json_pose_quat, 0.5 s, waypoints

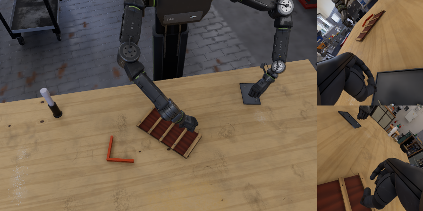R 593 -62 110, -1 0 -100, 16 99 -1, 12, tips 14 22 90, 14 56 92, 5 36 62, -8 34 55, -18 33 50. L 431 350 48, 9 -10 -99, -43 89 -13, 0, tips 15 -33 90, 16 -44 92, 6 -37 59, -8 -35 52, -18 -33 47. Base. Camera 1147 -314 1200, -54 11 -84, 18 98 1
{"right": {"position": [0.593, -0.062, 0.110], "rotation": [0.002, -0.081, -0.997, 0.002], "gripper": 0.012, "thumb": [0.014, 0.022, 0.090], "index": [0.014, 0.056, 0.092], "middle": [0.005, 0.036, 0.062], "ring": [-0.008, 0.034, 0.055], "little": [-0.018, 0.033, 0.050]}, "left": {"position": [0.431, 0.350, 0.048], "rotation": [0.032, -0.223, 0.972, -0.061], "gripper": 0.000, "thumb": [0.015, -0.033, 0.090], "index": [0.016, -0.044, 0.092], "middle": [0.006, -0.037, 0.059], "ring": [-0.008, -0.035, 0.052], "little": [-0.018, -0.033, 0.047]}, "base": [0.000, 0.000, 0.000]}

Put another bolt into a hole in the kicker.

{"right": {"position": [0.596, -0.059, 0.111], "rotation": [0.000, -0.084, -0.996, 0.001], "gripper": 0.013, "index": [0.015, 0.057, 0.092]}, "left": {"position": [0.499, 0.285, 0.054], "rotation": [0.276, -0.037, 0.957, -0.082], "index": [0.016, -0.043, 0.091]}}
